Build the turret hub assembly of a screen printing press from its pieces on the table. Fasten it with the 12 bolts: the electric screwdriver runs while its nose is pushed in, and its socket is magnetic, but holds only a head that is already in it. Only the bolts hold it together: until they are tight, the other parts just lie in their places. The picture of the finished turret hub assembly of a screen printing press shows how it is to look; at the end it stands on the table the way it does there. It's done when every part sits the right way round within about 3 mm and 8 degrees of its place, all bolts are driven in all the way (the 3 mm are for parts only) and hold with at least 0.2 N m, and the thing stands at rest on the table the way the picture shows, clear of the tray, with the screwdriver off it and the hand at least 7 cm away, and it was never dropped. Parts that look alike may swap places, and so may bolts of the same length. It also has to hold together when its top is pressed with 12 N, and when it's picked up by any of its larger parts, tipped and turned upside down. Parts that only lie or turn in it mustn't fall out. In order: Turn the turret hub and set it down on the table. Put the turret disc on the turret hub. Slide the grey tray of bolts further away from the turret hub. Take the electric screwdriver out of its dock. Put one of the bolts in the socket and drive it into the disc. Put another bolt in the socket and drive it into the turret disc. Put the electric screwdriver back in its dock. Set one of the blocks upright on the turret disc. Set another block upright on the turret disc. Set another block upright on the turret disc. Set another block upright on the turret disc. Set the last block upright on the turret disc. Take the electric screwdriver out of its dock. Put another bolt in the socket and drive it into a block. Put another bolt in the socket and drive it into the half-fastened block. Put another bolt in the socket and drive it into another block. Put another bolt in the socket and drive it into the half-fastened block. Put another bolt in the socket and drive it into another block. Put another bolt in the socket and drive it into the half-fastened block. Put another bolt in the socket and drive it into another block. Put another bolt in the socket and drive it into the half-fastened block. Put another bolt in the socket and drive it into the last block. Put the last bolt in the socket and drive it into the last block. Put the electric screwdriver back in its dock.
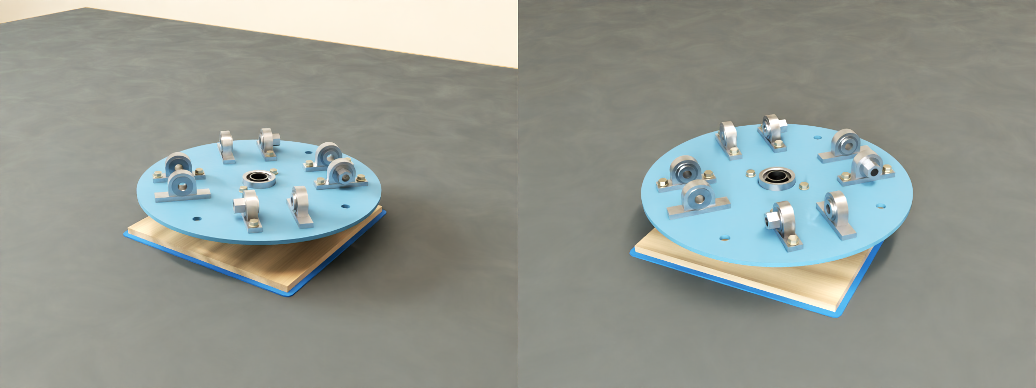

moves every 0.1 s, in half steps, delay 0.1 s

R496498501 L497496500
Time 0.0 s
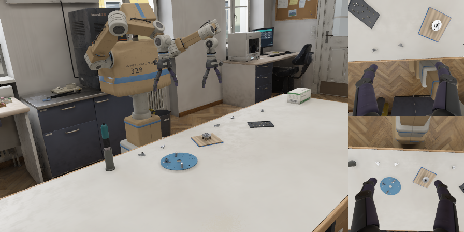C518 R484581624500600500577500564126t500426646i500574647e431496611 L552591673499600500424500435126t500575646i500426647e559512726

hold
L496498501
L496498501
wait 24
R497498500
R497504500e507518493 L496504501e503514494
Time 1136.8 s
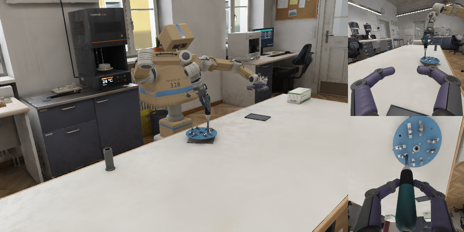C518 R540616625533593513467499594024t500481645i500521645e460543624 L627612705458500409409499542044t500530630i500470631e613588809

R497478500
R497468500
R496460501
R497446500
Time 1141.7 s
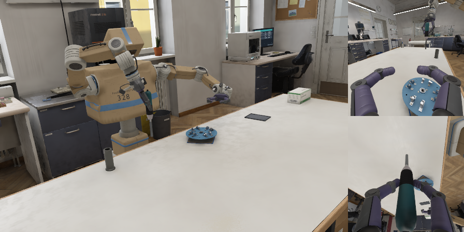C518 R466591561533593514466499594024t500481645i500521645e388530569 L552612643459500409409499541044t500530630i500470631e538588747

hold
hold
hold
hold
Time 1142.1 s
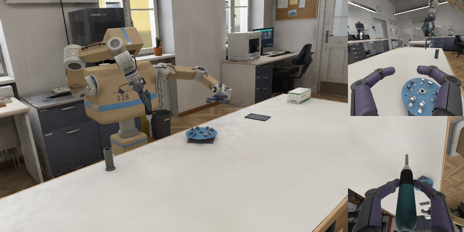C518 R465591561533593513466499594024t500481645i500521645e387530568 L552612643459500409409499541044t500530630i500470631e537588746

hold
hold
hold
hold
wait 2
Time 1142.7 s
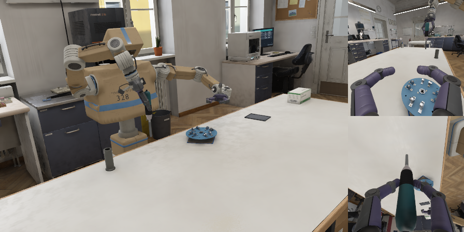C518 R465591561533593513466499594024t500481645i500521645e387530568 L551612643459500409409499541044t500530630i500470631e537588746

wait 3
R493496498
R487496495
R478496488
R465498480500498500500
R449498477
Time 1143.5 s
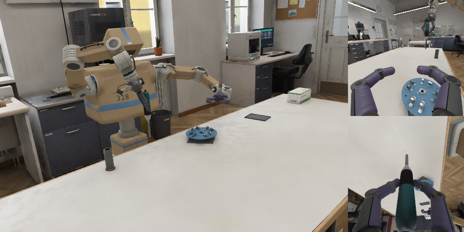C518 R463591560533593513466499594024t500481645i500521645e385530567 L551612643459500409409499541044t500530630i500470631e537588746

R435500473500496500500
R422502472
R413502474500496500500
R409502481
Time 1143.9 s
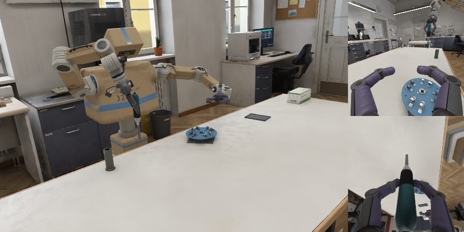C518 R450592554533593514464499593024t500481645i500521645e374531564 L551612643459500409409499541044t500530630i500470631e537588746

R409502487500496503500e430498504
R415502491500496503500
R421502494501496501500
R429504497500496500500
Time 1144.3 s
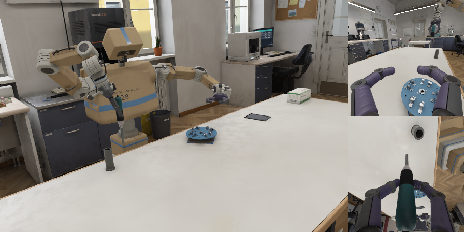C518 R432593550532593515461499592024t500481645i500521645e357532563 L551612643459500409409499541044t500530630i500470631e537588746

R439502505e454506507
R453502508501498501500
R463500510501498501500
R471500507
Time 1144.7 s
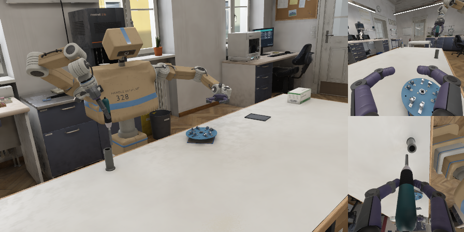C518 R419594550532593516459499591024t500481645i500521645e346535564 L551612643459500409409499541044t500530630i500470631e537588746

R479500506499498501500
R487500504
R493498504
hold
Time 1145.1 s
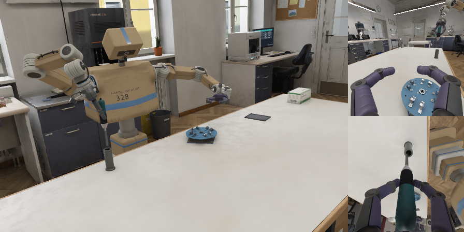C518 R415595552532594516458499591024t500481645i500521645e342536565 L551612643459500409409499541044t500530630i500470631e537588746

R497496503
hold
hold
R497496500
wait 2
Ri500460478
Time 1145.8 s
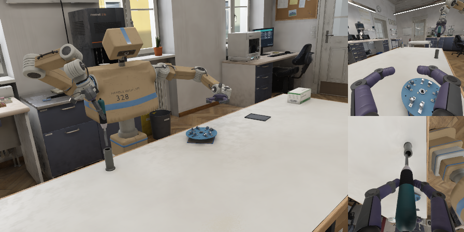C518 R414595552531594516458499591024t500481645i500521645e342536565 L551612643459500409409499541044t500530630i500470631e537588746

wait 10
R495510507
R495530513
R497548511
R497558506
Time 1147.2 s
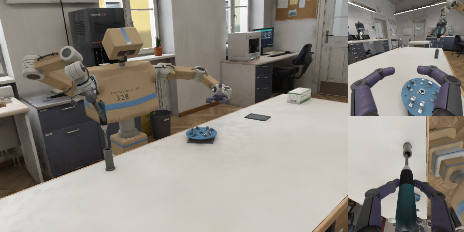C518 R414600553531594516458499591024t500481645i500521645e340540563 L551612643459500409409499541044t500530630i500470631e537588746

R496564504
R496562501
R496554501e495524491
R496542501
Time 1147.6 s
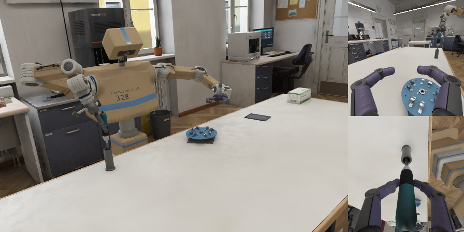C518 R414613553531594516458499591024t500481645i500521645e339546561 L551612643459500409409499541044t500530630i500470631e537588746

R499528501
R499518501e502518490
R499508501
R497500500
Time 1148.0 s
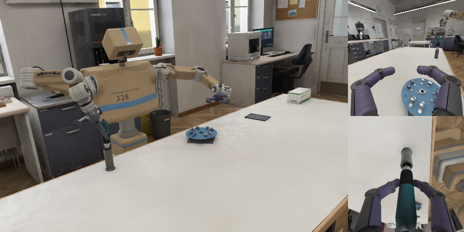C518 R414621553531594516458499591024t500481645i500521645e339550559 L551612643459500409409499541044t500530630i500470631e537588746

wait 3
R499496501
hold
R499500501
R499506501
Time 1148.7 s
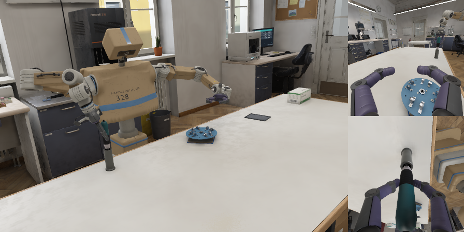C518 R414621553531594516458499591024t500481645i500521645e339550559 L551612643459500409409499541044t500530630i500470631e537588746

R499508501
R497506503
R497506503
R499506501
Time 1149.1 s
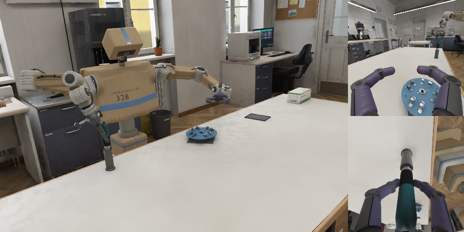C518 R414624553531594516458499591024t500481645i500521645e339551559 L551612643459500409409499541044t500530630i500470631e537588746

R499506501
R499504501
R499502501
hold
R499496501
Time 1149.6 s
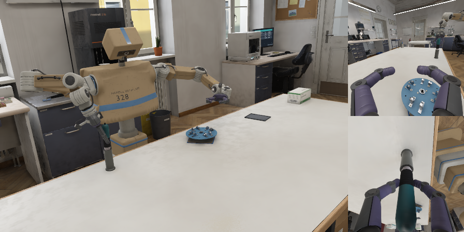C518 R414625553531594515458499591024t500481645i500521645e339552558 L551612643459500409409499541044t500530630i500470631e537588746

hold
hold
hold
hold
hold
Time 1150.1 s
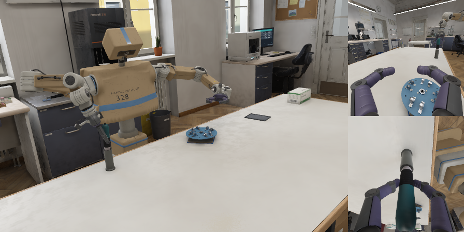C518 R414625553531594516458499591024t500481645i500521645e339552558 L551612643459500409409499541044t500530630i500470631e537588746

hold
R499498501t500515494i500478491
Rt500499500i500499500
Rt500498500i500502500
Rt500496500i500503500
Rt500489500i500510500
